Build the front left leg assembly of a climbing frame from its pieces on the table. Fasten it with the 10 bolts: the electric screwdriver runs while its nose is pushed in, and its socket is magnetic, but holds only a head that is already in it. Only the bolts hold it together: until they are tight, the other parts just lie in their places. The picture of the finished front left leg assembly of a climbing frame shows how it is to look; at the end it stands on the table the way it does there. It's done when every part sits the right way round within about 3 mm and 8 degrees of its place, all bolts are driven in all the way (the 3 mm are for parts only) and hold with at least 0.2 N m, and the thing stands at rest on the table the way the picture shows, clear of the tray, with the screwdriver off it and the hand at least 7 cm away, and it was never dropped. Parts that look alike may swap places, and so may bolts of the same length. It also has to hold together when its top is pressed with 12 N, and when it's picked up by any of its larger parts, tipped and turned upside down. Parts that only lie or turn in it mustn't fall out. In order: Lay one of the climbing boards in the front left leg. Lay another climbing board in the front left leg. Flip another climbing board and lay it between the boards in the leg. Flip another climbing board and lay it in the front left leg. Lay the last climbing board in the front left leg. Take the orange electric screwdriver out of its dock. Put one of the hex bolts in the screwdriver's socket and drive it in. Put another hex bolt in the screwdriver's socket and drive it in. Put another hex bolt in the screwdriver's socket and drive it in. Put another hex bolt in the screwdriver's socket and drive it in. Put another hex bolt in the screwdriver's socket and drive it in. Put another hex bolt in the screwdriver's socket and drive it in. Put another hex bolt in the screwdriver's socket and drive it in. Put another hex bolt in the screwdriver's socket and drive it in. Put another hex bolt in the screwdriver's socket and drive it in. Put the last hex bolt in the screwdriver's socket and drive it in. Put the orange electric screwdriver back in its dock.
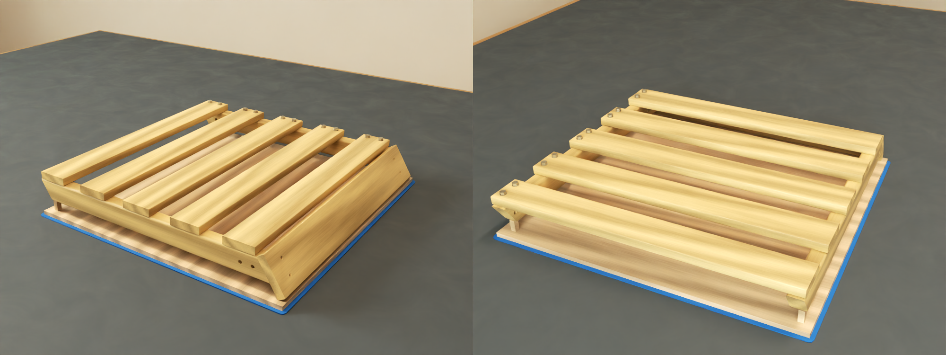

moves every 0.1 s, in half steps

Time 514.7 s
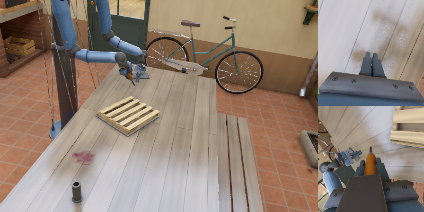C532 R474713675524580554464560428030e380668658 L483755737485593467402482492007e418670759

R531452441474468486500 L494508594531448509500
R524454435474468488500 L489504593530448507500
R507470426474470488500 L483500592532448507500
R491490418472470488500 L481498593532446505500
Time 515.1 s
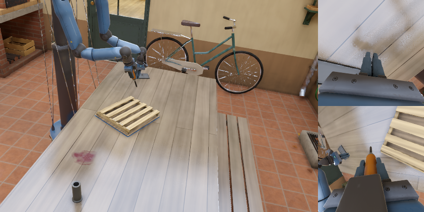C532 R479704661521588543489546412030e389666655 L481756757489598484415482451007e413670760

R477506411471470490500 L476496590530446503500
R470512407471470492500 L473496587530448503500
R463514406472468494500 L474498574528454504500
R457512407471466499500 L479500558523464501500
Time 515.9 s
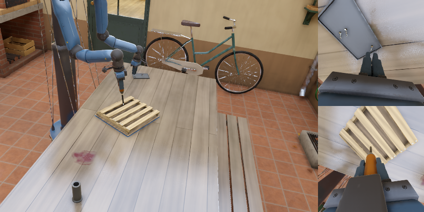C532 R462709621510599513538508408030e385666649 L473759781489599506450500413007e408670760

R435506419480466511500 L500500502500500500500
R438504428482468510500
R451508448488476509500
R468514469494486508500
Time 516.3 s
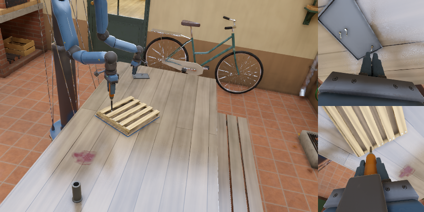C532 R449710605501600502558501418030e382667647 L473759781489599506450500413007e408670760

R484512485497492505500
hold
hold
hold
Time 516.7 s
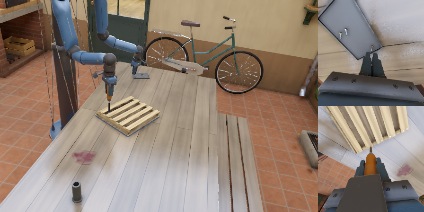C532 R447712603499600501560501420030e382667647 L473759781489599506450500413007e408670760

hold
hold
hold
hold
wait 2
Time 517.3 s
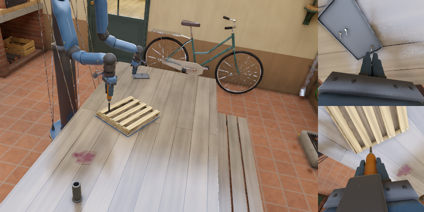C532 R447712603499600501560501420030e382667647 L473759781489599506450500413007e408670760

hold
hold
hold
hold
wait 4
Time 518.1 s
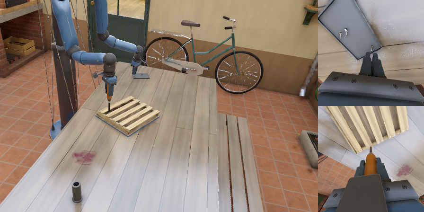C532 R447712603499600501560501420030e382667647 L473759781489599506450500413007e408670760

hold
hold
hold
hold
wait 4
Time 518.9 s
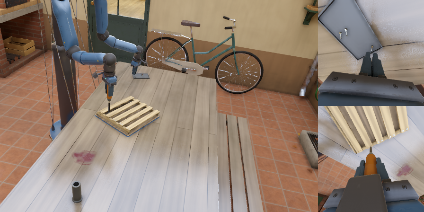C532 R447712603499600501560501420030e382667647 L473759781489599506450500413007e408670760

hold
hold
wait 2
L500500500500500498505
R500506498 L503506497496498493500
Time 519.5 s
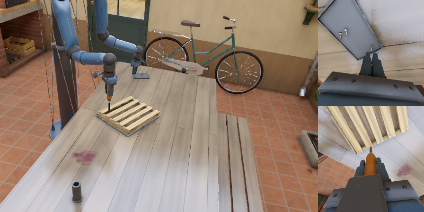C532 R447712603499600501560501420030e382667647 L473759781489599506450500413007e408670760

R499516496 L507512496493496487500
R498514499 L507514496490496486500
R498508500 L505514497492496485500
R500504500 L504514499496498491500
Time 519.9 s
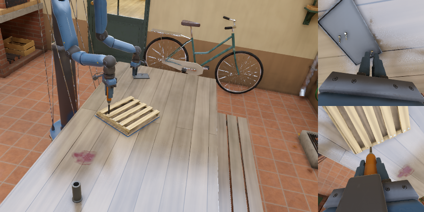C532 R447716603499600501560501420030e382667647 L475762780500600500453500412012e406670759

R500502500 L500514500
L500512500
R500500500 L500508500
L500506500
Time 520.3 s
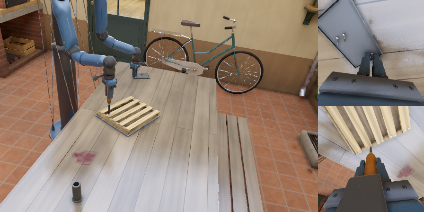C532 R447716602499600501560501420030e382667647 L475765780500600499453500412012e406670760

hold
R500498500
R500500502
hold
